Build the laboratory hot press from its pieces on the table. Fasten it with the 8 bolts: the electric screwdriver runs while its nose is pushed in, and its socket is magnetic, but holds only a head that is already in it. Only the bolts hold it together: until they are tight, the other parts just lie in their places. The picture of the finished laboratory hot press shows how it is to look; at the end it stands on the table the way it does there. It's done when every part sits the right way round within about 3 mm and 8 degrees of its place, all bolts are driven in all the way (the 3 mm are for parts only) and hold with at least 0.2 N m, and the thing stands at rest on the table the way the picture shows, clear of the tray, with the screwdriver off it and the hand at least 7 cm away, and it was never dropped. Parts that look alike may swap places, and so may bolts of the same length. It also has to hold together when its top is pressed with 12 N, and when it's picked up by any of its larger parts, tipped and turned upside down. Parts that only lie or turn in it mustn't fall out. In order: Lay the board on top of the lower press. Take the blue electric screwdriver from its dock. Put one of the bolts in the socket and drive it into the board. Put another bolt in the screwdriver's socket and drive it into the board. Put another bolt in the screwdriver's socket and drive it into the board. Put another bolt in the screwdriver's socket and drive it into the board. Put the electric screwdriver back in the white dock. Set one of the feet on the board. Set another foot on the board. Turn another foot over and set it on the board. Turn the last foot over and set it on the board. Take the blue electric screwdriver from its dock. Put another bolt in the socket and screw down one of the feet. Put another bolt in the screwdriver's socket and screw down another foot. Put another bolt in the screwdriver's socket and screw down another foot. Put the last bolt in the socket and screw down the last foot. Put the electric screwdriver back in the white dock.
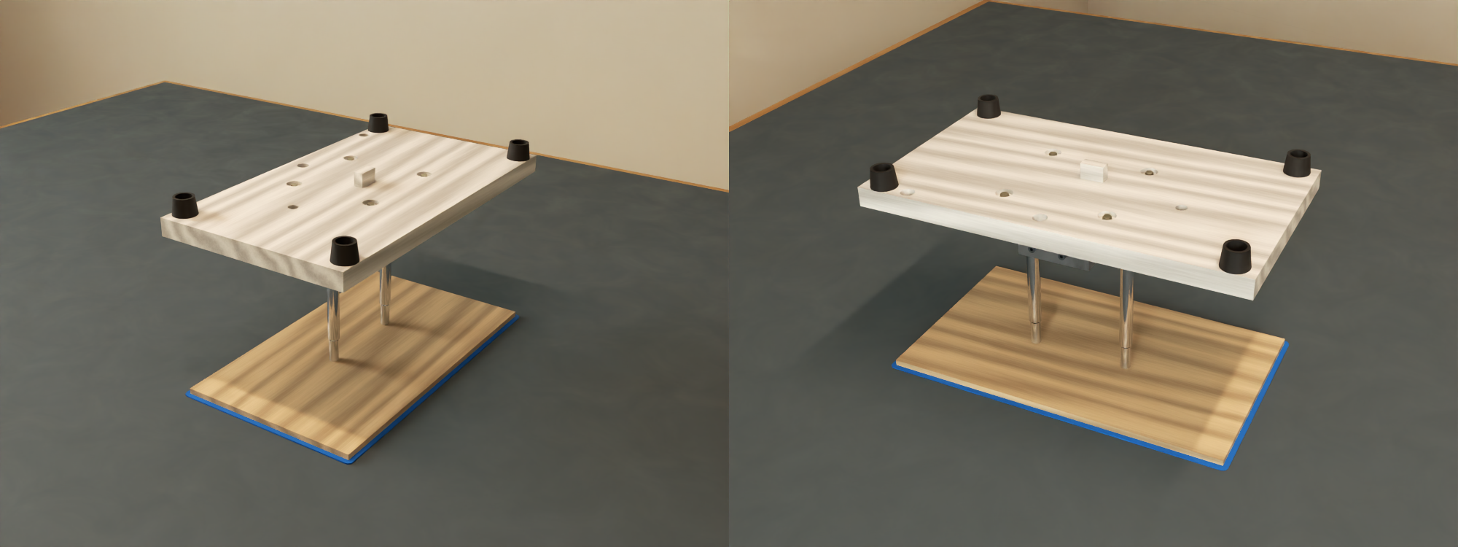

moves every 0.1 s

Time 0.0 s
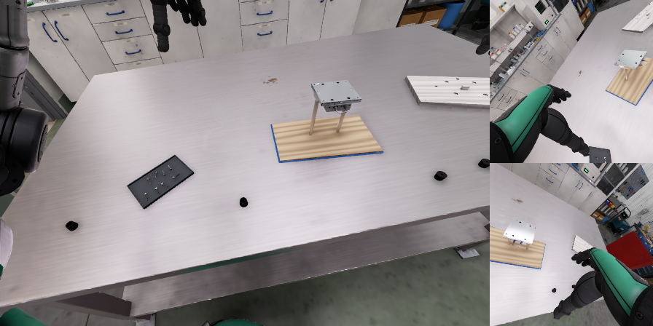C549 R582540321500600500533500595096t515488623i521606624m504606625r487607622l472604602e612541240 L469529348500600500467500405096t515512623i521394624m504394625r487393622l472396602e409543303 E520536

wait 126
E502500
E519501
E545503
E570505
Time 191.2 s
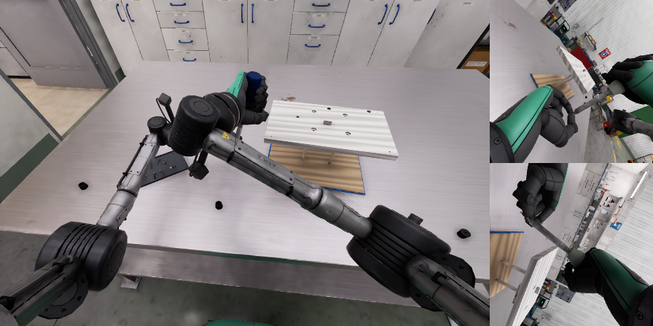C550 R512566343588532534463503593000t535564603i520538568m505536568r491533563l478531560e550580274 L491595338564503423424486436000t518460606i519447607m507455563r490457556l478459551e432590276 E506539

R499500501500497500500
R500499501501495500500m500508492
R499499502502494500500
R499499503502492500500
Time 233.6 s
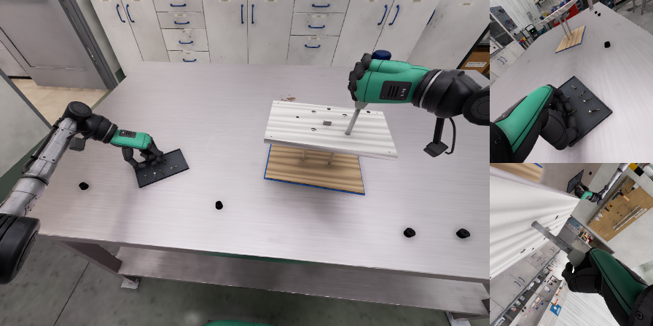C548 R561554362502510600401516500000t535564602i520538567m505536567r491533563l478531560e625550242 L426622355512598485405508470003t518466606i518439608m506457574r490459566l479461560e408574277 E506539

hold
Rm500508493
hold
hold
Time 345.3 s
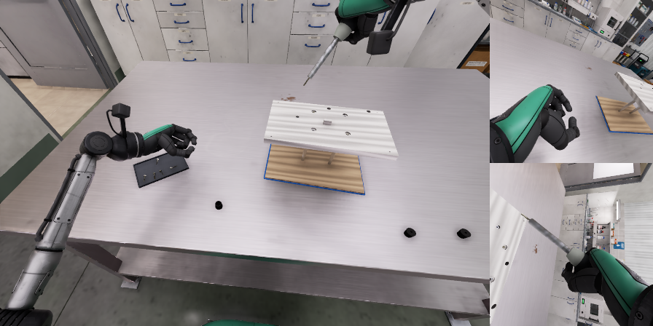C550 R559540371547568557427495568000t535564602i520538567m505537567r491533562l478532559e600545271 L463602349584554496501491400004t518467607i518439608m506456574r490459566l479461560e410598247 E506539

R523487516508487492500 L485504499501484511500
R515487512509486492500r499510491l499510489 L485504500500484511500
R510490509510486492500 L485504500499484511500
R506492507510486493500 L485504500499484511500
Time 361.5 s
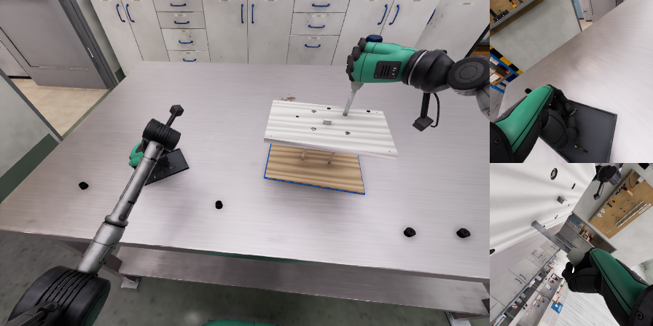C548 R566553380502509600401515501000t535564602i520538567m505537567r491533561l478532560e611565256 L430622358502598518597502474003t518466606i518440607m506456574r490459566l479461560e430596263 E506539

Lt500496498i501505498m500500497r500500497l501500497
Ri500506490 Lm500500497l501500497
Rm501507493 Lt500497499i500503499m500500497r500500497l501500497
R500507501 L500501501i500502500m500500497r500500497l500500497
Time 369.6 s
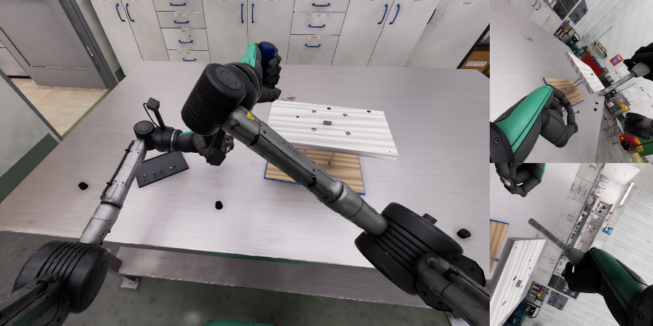C550 R517554343586530541456501590000t535564602i520538567m505537567r491533561l478532559e552579275 L488597339572510432433487427000t518459605i519447607m507455562r490457556l478458551e427593271 E506539

R494514495498506502500e495497503 L511496498496509496500
R497510497499504502500 L509497498497507497500
R498508498500503501500e500498501 L506498498498504498500
R498507499500502501500 L503498499499502500500
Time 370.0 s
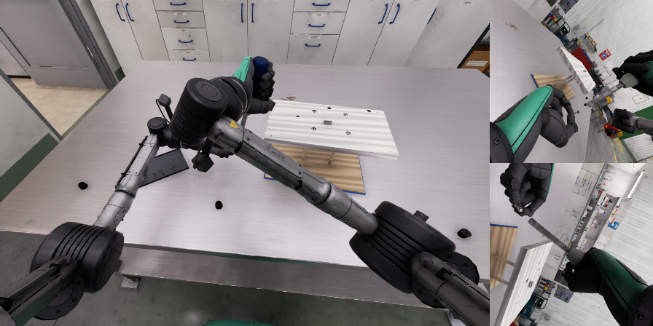C550 R515559342588532535463502593000t535564602i520538567m505537567r491533561l478532559e551578275 L491595338565503424425487435000t518459605i519447607m507455562r490457556l478458551e431590276 E506539

R498506499
R498505499 L499500500500500500500
R499503500l500510488
R499501500 L500500500
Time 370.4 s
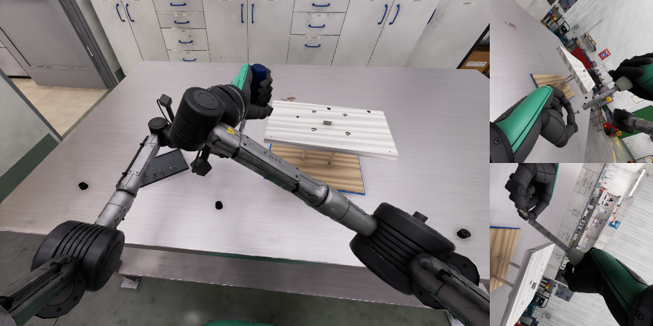C550 R514562342588532534463502593000t535564602i520538567m505537567r491533561l478532559e551579275 L491596338564503424424487436000t518459605i519447607m507455562r490457556l478458551e431589276 E506539

hold
hold
hold
L500499500
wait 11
Rl500510489
hold
hold
hold
Rr498512496
Rm500508494
hold
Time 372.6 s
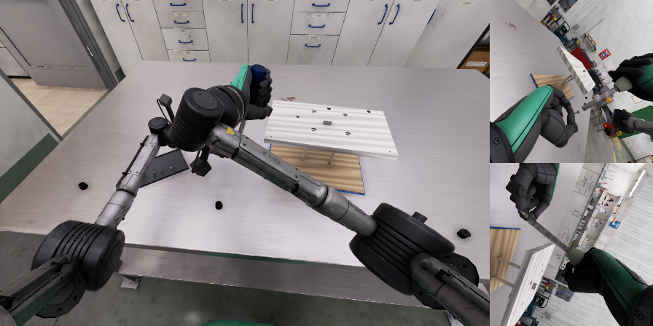C550 R514562342588532534463502593000t535564602i520538567m505537567r490534562l478532559e551579275 L491596338565503424425487436000t518459605i519447607m507455562r490457556l478458551e431589276 E506539

hold
hold
Rm500507493
Rr499511495
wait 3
Rl499509488
hold
hold
R500500499
R499502500
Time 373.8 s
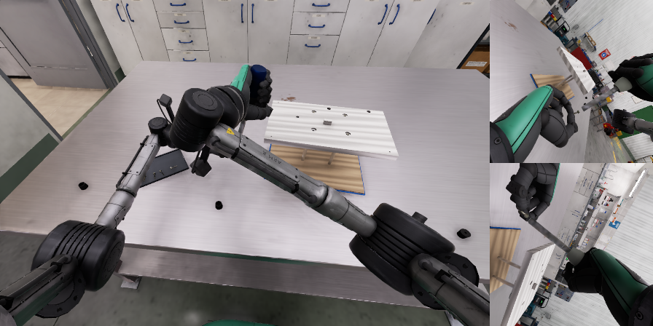C550 R514563342588532534463502593000t535564602i520538567m506537567r491533562l478532559e551579275 L491596338565503424425487436000t518459605i519447607m507455562r490457556l478458551e431589276 E506539

R498503500
R498502500
R498502500
hold
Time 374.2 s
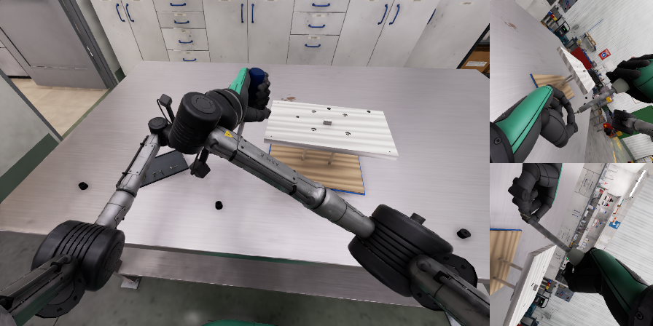C550 R513564342588532534463502593000t535564602i520538567m506537567r491533562l478532559e551579275 L491596338565503424425487436000t518459605i519447607m507455562r490457556l478458551e431589276 E506539

R499501499
R499501499l500510488
R499501500
R499500501500498500500
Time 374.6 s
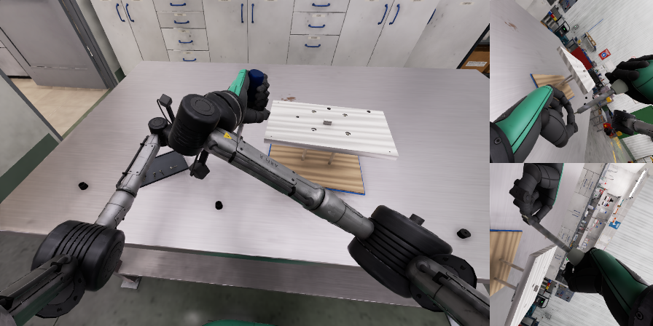C550 R513565342588532534463502593000t535564602i520538567m506537567r491533562l478532559e550580274 L491596338565503424425487436000t518459605i519447607m507455562r490457556l478458551e431589276 E506539

R500499501501497500500
R500499502502495500500
R499499503502492500500
R499499503503489500500
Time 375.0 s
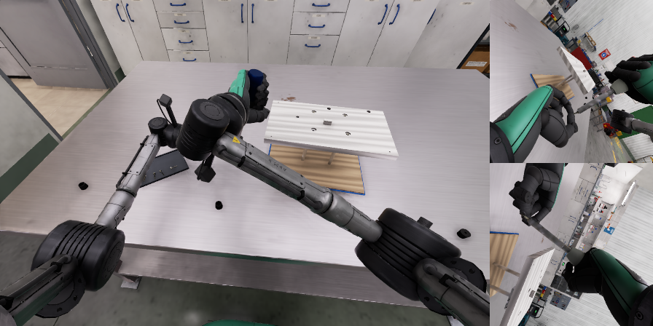C550 R512564344585531544454500589000t535564602i520538567m506537567r491533562l478532559e553581274 L491596338565503424425487436000t518459605i519447607m507455562r490457556l478458551e431589276 E506539

R499499504503488500500r498511495
R498499505504486500500
R497499506504485500500
R497499505505484499500m499507493
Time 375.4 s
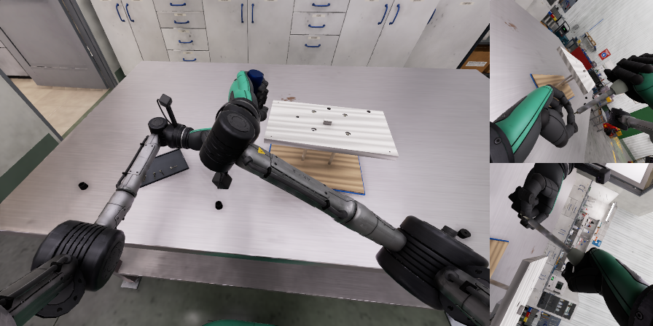C550 R511564347574527562437495577000t535564602i520538567m506537567r490533561l478532559e561583271 L491596338565503424425487436000t518459605i519447607m507455562r490457556l478458551e431589276 E506539

R496498505505483499500
R496498505504483500500e528498494
R496498505504483500500
R495498504505482500500
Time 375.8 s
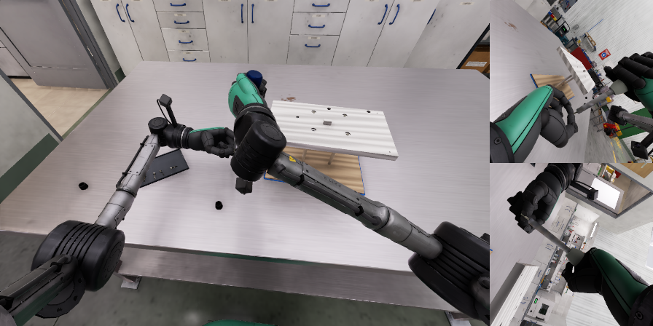C550 R508564349556521580420492559000t535564602i520538567m505537567r490533561l478532559e573582269 L491596338565503424425487436000t518459605i519447607m507455562r490457556l478458551e431589276 E506539

R495498504504482500500
R495498504504483500500m500507493
R495497504504483500500
R494498503504482500500
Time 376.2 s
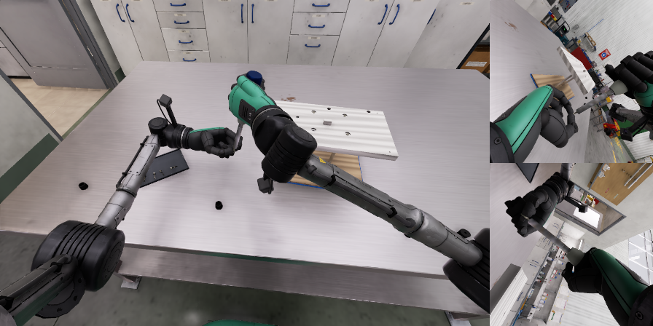C550 R505563352534515593407489536000t535564602i520538567m505537567r490533561l478532559e583581265 L491596338565503424425487436000t518459605i519447607m507455562r490457556l478458551e431589276 E506539

R494497502504482500500
R494498502504483500500
R494498501504484500500l500510489
R495498501503486500500r499512496
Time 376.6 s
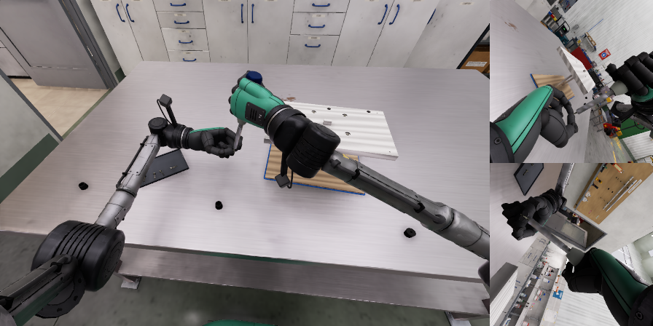C550 R502562353511509599401489512000t535564602i520538567m505537567r490533561l478532559e591577262 L491596338565503424425487436000t518459605i519447607m507455562r490457556l478458551e431589276 E506539

R495498501503488500500
R496498501502490500500
R497498500501492500500
R498498500501494500500m501508493 Lt501496498
